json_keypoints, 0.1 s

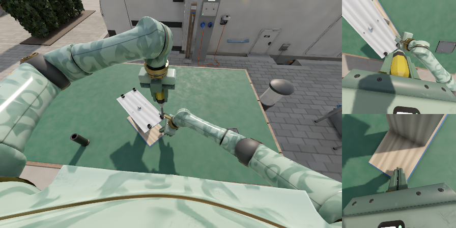R 404 92 33, 0 57 -82, 100 0 0, 2. L 404 76 335, 0 0 -100, 1 -100 0, 33. Base. Head 5 57. Camera 113 7 676, 54 5 -84, 9 -100 0
{"right": {"points": [404.4, 24.0, 132.2, 393.6, 92.3, 33.5, 415.3, 92.3, 33.5]}, "left": {"points": [403.7, 75.9, 454.9, 404.5, 49.1, 335.0, 404.1, 101.9, 334.8]}, "base": [0.0, 0.0, 0.000], "head": [0.094, 0.991]}

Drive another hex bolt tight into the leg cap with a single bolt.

{"right": {"points": [404.8, 26.2, 124.8, 394.4, 94.3, 26.1, 414.8, 94.3, 26.1]}, "left": {"points": [403.4, 75.8, 455.7, 404.1, 65.5, 335.8, 404.0, 85.5, 335.7]}, "base": [0.0, -0.1, 0.000]}
